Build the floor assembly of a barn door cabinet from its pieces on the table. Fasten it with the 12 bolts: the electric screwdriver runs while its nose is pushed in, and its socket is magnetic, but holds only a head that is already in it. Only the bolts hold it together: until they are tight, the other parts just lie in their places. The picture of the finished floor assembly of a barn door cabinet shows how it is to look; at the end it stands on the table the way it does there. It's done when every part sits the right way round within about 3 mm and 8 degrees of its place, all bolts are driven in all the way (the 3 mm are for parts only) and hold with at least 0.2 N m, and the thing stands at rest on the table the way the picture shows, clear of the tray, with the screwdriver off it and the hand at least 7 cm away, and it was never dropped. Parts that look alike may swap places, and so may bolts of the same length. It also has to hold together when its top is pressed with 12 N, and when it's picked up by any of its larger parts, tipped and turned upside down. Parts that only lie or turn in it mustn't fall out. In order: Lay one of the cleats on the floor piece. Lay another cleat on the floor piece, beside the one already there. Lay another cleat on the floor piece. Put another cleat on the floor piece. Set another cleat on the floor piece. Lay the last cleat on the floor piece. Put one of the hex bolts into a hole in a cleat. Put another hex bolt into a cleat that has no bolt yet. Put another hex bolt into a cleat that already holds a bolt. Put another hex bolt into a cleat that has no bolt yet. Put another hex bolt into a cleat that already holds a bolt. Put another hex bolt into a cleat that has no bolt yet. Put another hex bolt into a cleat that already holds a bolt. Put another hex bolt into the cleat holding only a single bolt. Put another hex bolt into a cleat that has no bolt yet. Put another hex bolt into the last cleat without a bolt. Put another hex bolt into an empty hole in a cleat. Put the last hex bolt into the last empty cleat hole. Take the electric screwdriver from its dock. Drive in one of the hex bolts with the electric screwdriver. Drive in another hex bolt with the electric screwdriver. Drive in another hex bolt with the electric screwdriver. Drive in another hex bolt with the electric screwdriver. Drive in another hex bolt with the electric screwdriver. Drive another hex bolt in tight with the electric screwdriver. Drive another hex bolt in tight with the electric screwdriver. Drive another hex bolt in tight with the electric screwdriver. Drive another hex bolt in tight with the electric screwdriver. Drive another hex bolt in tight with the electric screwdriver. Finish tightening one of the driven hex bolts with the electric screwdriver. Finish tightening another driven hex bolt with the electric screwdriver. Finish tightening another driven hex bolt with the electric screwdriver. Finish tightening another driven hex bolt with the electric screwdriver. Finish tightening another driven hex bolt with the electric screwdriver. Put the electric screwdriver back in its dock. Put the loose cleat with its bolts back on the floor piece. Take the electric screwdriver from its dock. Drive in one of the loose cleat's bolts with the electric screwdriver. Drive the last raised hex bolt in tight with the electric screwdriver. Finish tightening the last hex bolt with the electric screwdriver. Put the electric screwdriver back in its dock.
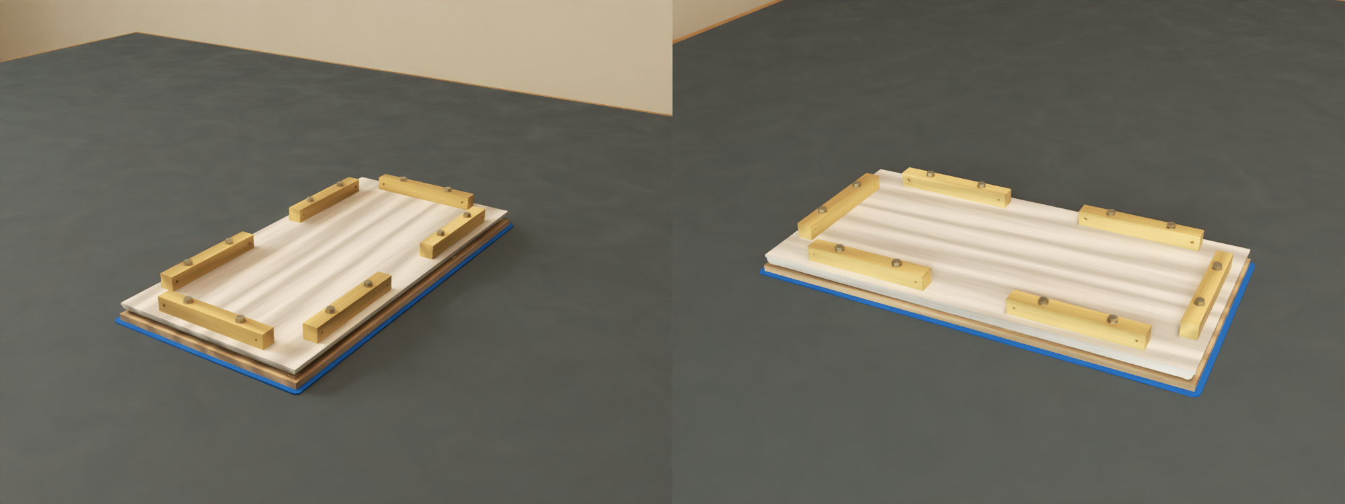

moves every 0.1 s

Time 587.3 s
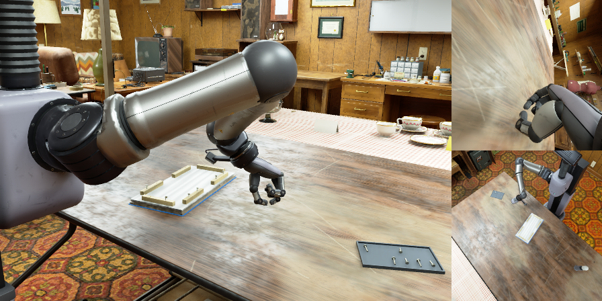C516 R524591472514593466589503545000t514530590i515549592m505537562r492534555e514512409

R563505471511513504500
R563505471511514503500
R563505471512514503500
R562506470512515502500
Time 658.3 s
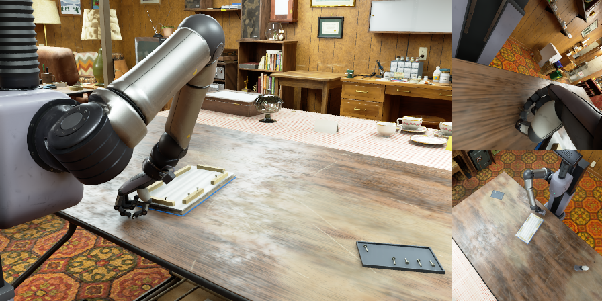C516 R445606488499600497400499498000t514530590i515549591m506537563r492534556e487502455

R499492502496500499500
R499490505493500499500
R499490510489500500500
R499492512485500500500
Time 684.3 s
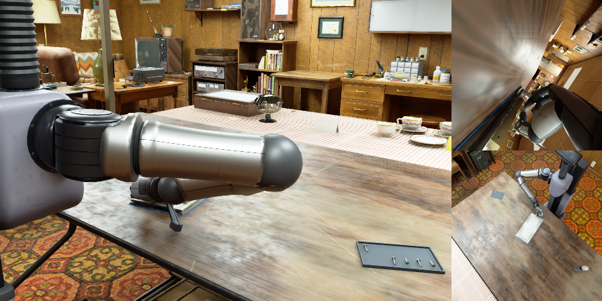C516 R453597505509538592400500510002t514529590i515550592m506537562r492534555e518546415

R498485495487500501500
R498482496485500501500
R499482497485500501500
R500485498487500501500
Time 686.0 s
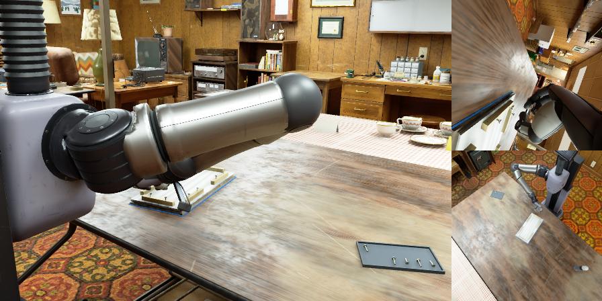C516 R457590495504558581400500505002t514529590i515550592m506537562r492534555e525524416

B488438534
B488437536
B488439535
R499500501 B489444531
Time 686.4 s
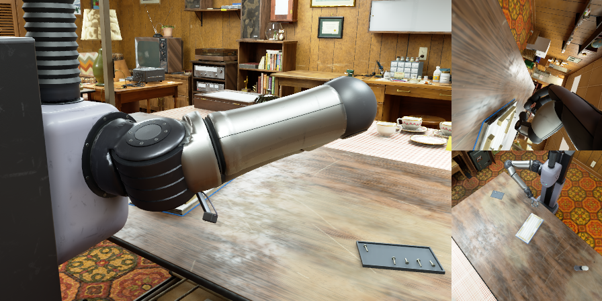C516 R469589478495558582400500493002t514529590i515550592m506537562r492534555e542524408

B491453526
B493464520
B495478512
hold
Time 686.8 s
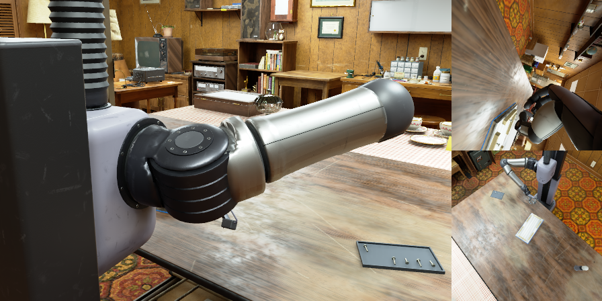C516 R475590471491558581401500489002t514529590i515550592m506537562r492534555e553524405

hold
hold
hold
hold
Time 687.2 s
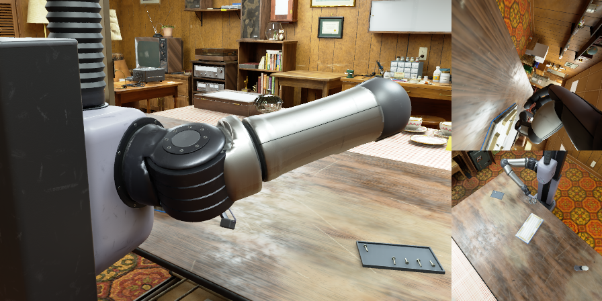C516 R474590472491558581401500489002t514529590i515550592m506537562r492534555e553524405

hold
hold
hold
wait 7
R500499500499500500500t500502500i500499500
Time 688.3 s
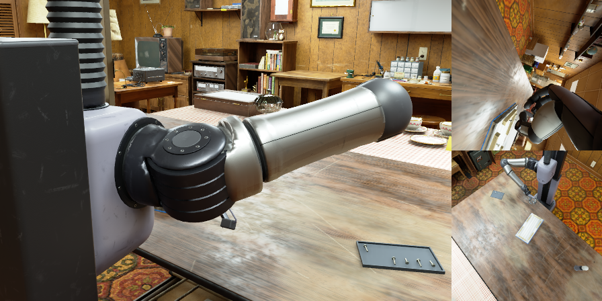C516 R474590472491558581401500489002t514529590i515550592m506537562r492534555e554524404

R502499500497501499500t501505498i501496498m500500499r500500499
R507498499493503499500t501508497i501493497m500500497r500500497
R515498497488504498500t500500501i500500501m499500501r500500501
R525498495483506497500
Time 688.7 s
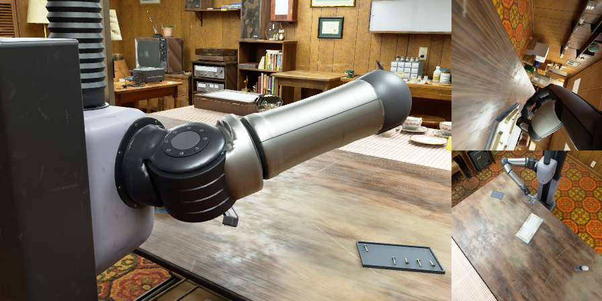C516 R476589471493562578400500491000t515534589i516546590m506537560r492534554e553520404

R537498492481506497500m500500502
R547498490480507497500
R555498488480507497500t500499500
R560499487481507497500
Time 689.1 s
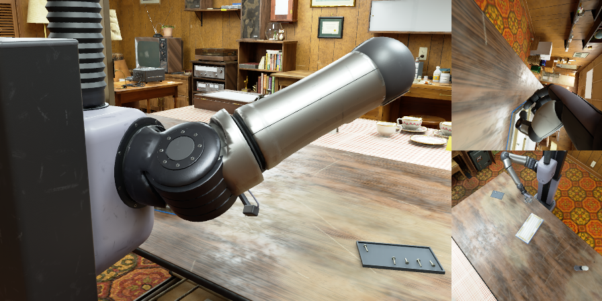C516 R490590468499577564400502497000t515530591i515549592m505537562r492534556e550508398

R562500487482506497500
R562501487484506498500e495483479
R562502487484505498500
R563503487485505498500
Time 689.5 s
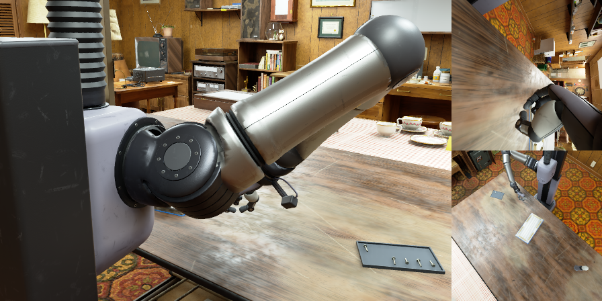C516 R509590463504587549400504503000t515530591i515549592m505537562r492534556e549502390

R564505486485504498500
R565506485486504499500
R565507484486504499500
R564506484486504499500
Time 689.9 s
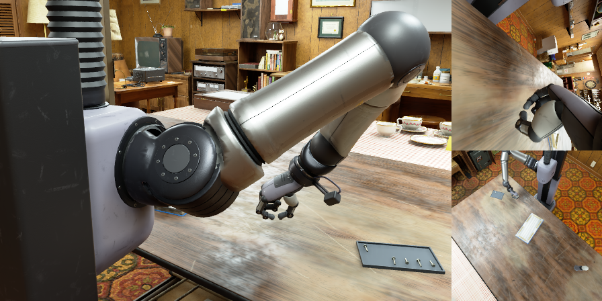C516 R527592458507593537400505506000t515530591i515549592m505537562r492534556e549502387

R564506485485504498500
R563506485485504498500e501506513
R563506486485504499500
R562506487485505499500
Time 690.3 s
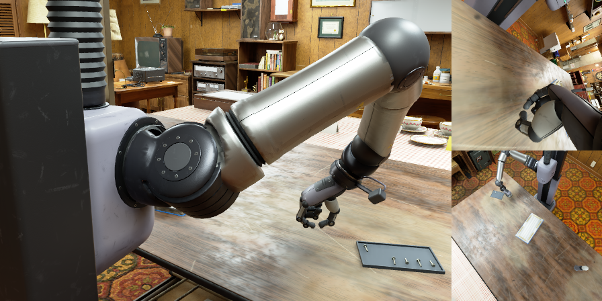C516 R549594452509598519401507510000t515530591i515549592m505537562r492534556e550504390

R562507488484505499500
R561509488482505499500
R559511488481505500500
R554512489480505500500
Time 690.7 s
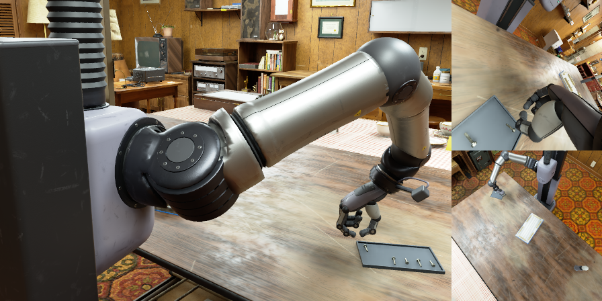C516 R569597448509600501401509514000t515530591i515549592m505537562r492534556e551511398

R546511491479505501500
R534510493481505501500
R522507495484504500500
R512504497489503500500
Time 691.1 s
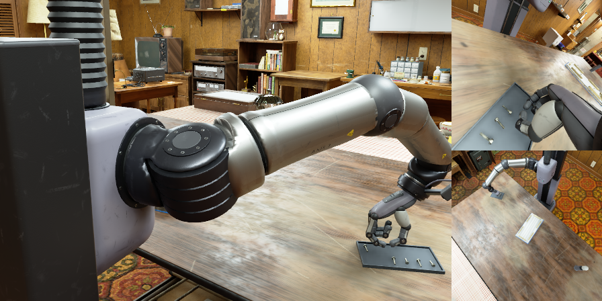C516 R582601444507598480402510517000t515530591i515549592m505537562r492534556e551524409

hold
hold
hold
hold
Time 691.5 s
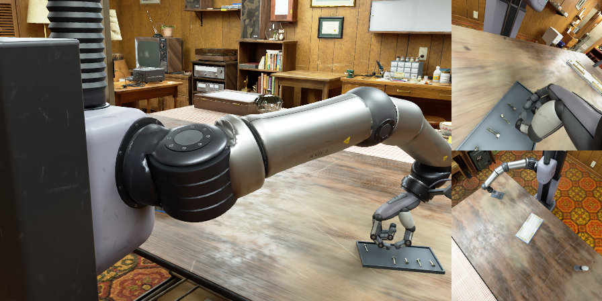C516 R583601444507596474402512518000t515530591i515549592m505537562r492534556e551528412

hold
hold
hold
R499499500
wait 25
R499500498
R498501495
R498504491500499500500
R497506487
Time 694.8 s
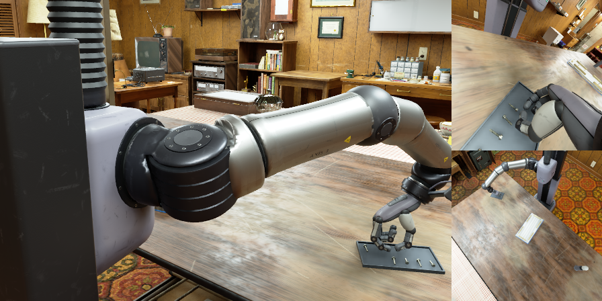C516 R583602442507596474402512517000t515530591i515549592m505537562r492534556e551527411

R497507487
R497507488
R497506492
R498505495
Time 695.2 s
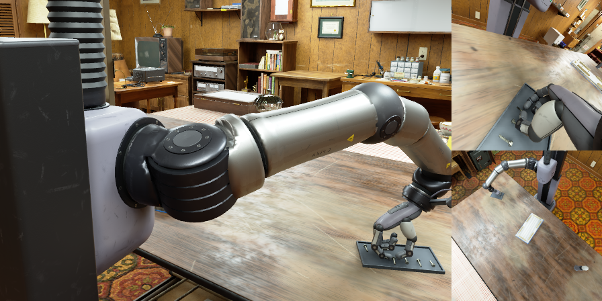C516 R582604439507596474402511517000t515530591i515549592m505537562r492534556e552526409

R499504497
R499503499
R499502499
R499502500
Rt500503500i500498500
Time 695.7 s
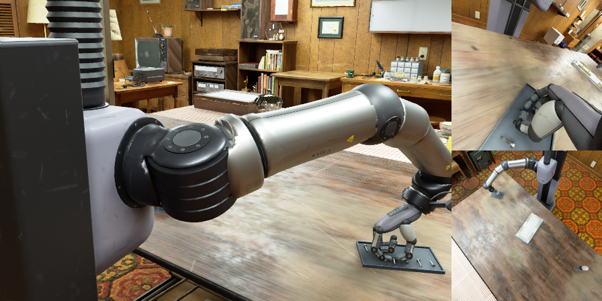C516 R582605438507596474402511517000t515530591i516548591m505537562r492534556e552526409

Rt500505500i500496501
Ri500496501
Rt500504500i500496501
R500502499t500500499i500500499r500500499
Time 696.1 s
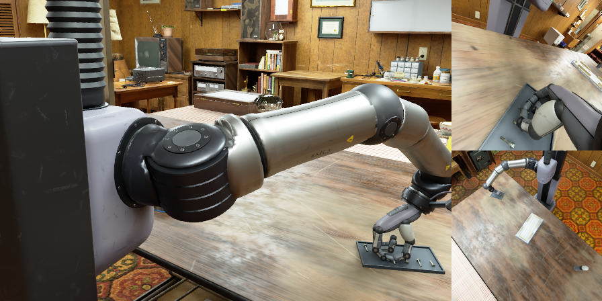C516 R582605439507596474402511517000t515534591i516544592m506537562r492534556e552526409

R500502499i500500499m500500498r500500498
hold
Rm500500498r500500498
Rm500500498
hold
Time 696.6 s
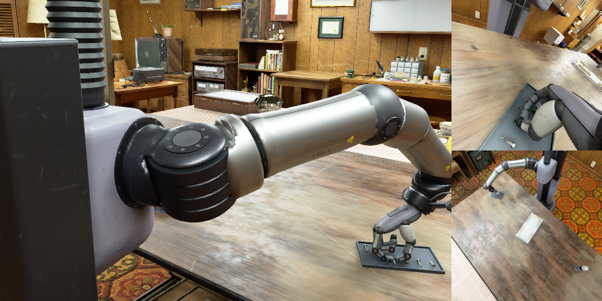C516 R582606438507596474402511517000t515533590i516545590m506537559r492534553e552526409

Rr500500499
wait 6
R500499500
R500495500
R500488500
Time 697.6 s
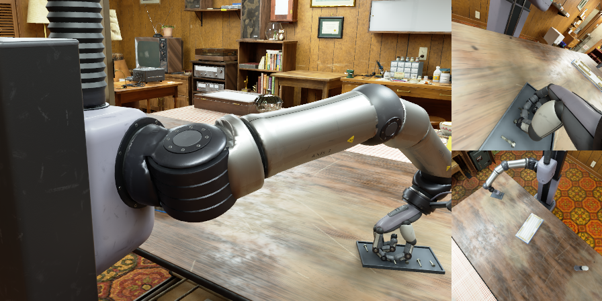C516 R582605438507596474402511517000t515533590i516545591m506537559r492534552e552526409

R499479500
R498470500t500501500
R498466500
R499469500
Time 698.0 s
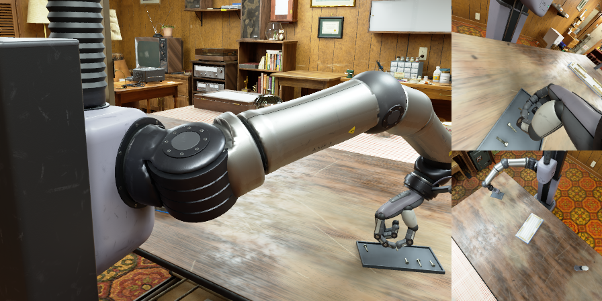C516 R582597438507596474402511517000t515533590i516545591m506537559r492534552e552521407

R499476500
R500485500
hold
hold
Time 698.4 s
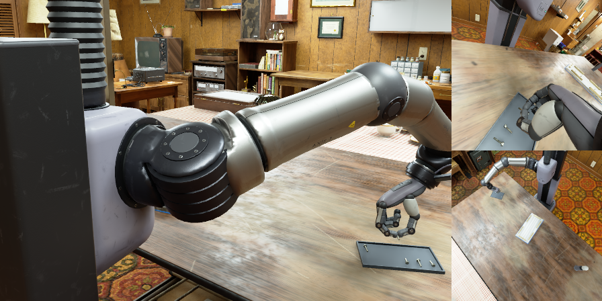C516 R582592439507596474402511517000t515533590i516545591m506537559r492534552e551518406

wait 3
R499498499
R499494499
R499489499
R499486499
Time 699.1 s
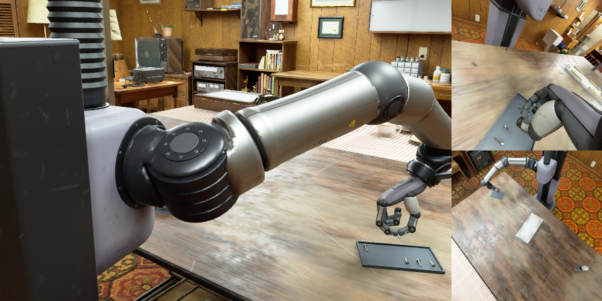C516 R583591438507596474402511517000t515533590i516545591m506537559r492534552e551517406

R498485500
R498489500
hold
hold
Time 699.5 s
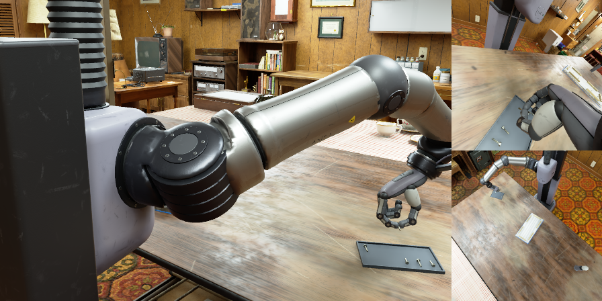C516 R582587438507596474402511517000t515533590i516545591m506537559r492534552e551516405

hold
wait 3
B502501499
B503501498
hold
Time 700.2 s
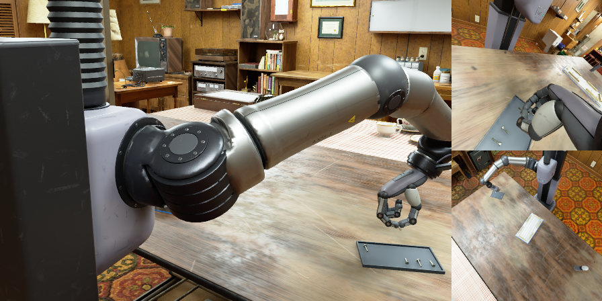C516 R582587439507596474402511517000t515533590i516545591m506537559r492534552e551516405

hold
hold
hold
hold
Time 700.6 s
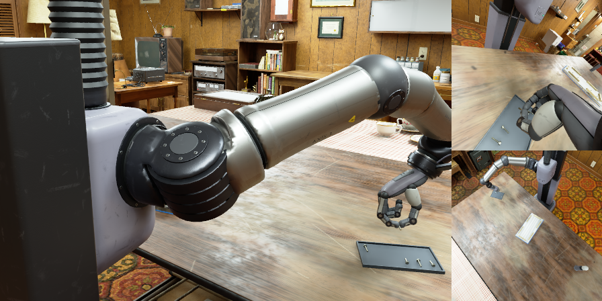C516 R583587439507596474402511517000t515533590i516545591m506537559r492534552e551516405

hold
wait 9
R499497500
R498495500501500500500
R497492501505501499500
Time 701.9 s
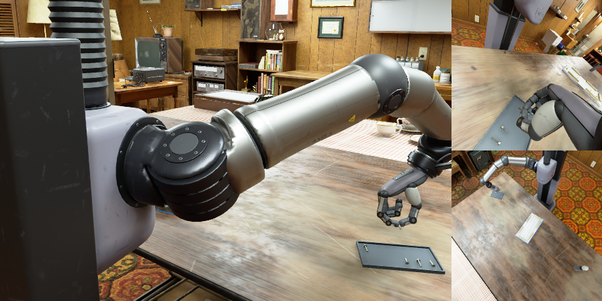C516 R583587439507597475402511517000t515533590i516545591m506537559r492534552e551515405

R494490502509501498500
R491488504515502497500
R486488507520502496500
R480490511523503496500
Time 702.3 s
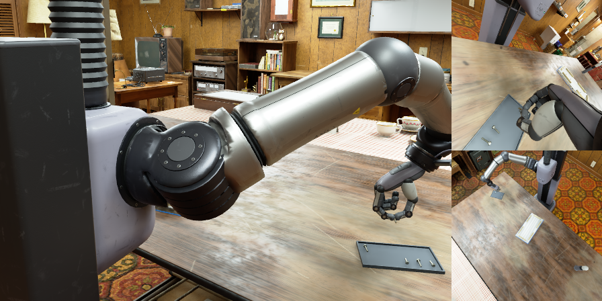C516 R580584441510599490403512521000t515534590i516545591m506537559r492534552e551510398

R473491515525503496500
R465492521525503495500
R459493525525503495500
R453494529524503495500
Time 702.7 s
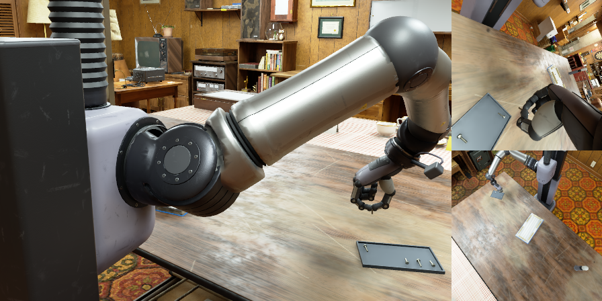C516 R570582448515598516404511527000t515534590i516545591m506537559r492534552e550503385

R449495531523503495500
R447496533521503496500
R446497534519502496500
R446499535517502496500
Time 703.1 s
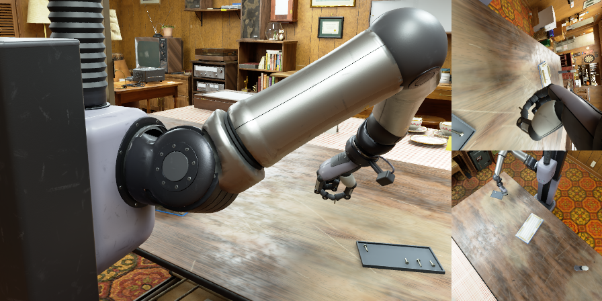C516 R554581459521591536406509532000t515534590i516545591m506537559r492534552e549501378

R447502535516502496500
R447503534515502496500
R447503534513502497500
R447502534512502497500
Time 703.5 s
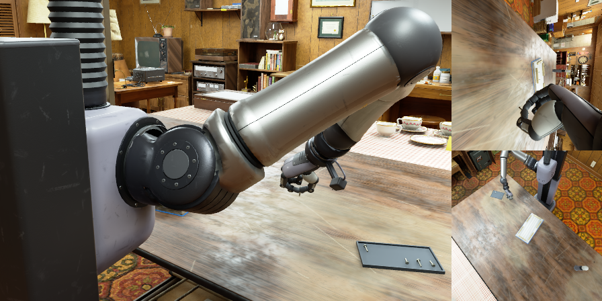C516 R538581471526583549407508535000t515534590i516545591m506537559r492534552e549501381

R446503535511502498500
R445505536511502498500
R445506537510501498500
R446507537509501498500
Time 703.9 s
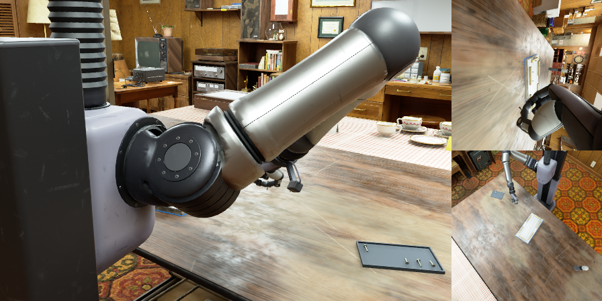C516 R522582482529576558408507538000t515534590i516545591m506537559r492534552e547501392

R447507536508501498500
R447507536508502498500e482505552
R446506537507502498500
R446505537506502499500
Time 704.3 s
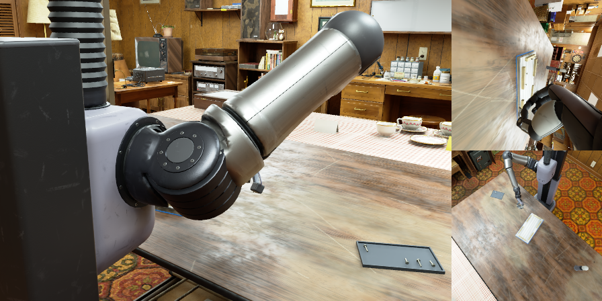C516 R509584492532571562409506540000t515534590i516545591m506537559r492534552e542501407

R445505537506501499500
R445506536505501499500
R445507536505501499500e460508547
R446507536504501499500
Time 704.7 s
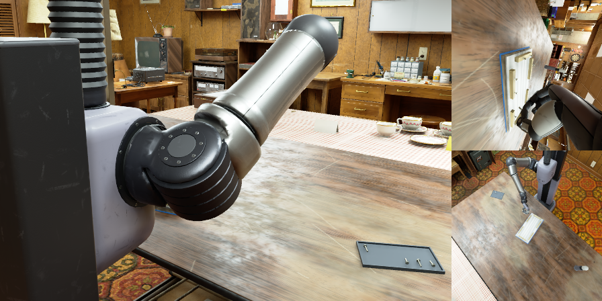C516 R492585504534567566410505542000t515534590i516545591m506537559r492534552e531502423

R446507537503502500500
R446507536503502500500e450512537
R445508535502502500500
R445509534502502500500
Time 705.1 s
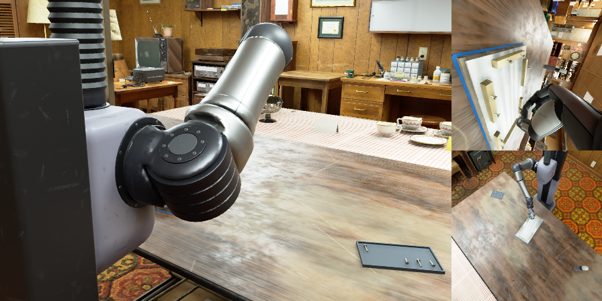C516 R474588517536565567411504545000t515534590i516545591m506537559r492534552e515505436

R447510533501502500500
R449511532499503501500e445519522
R453511530498503502500
R462509525498503503500e464522514
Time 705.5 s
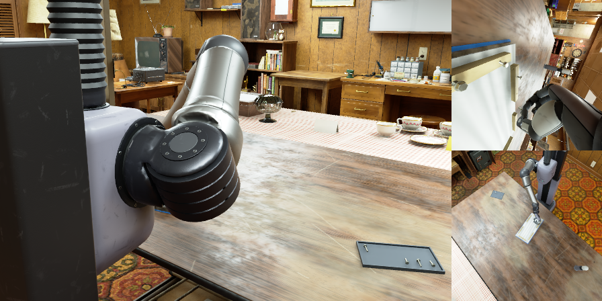C516 R461591527538566565412504547000t515534590i516545591m506537559r492534552e498510443

R472508518e476519510
R483504510499502502500
hold
hold
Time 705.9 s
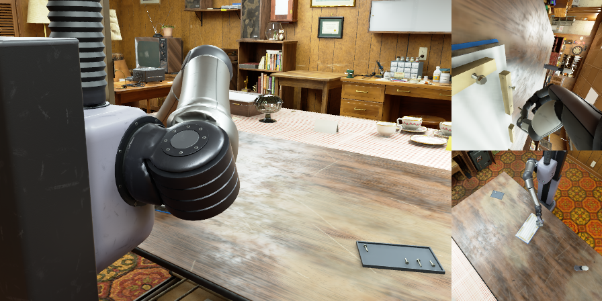C516 R453594531538568563413503549000t515534590i516545591m506537559r492534552e491515446

hold
hold
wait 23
R500500499502500499500e506505501
R500501498507500496500e513511503
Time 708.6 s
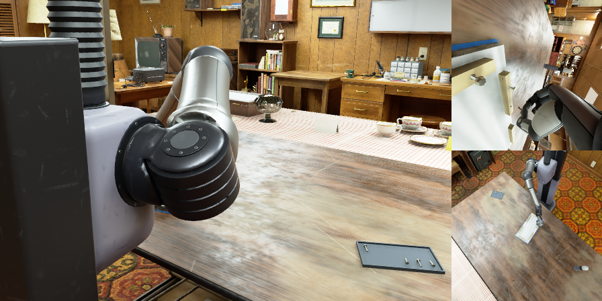C516 R453594531538567564413502549000t515534590i516545591m506537559r492534552e491515446

R500502497513500492500e518519505
R500502497519501489500e520525507
R499502497521501488500e519531507
R499502496522501488500e515533506
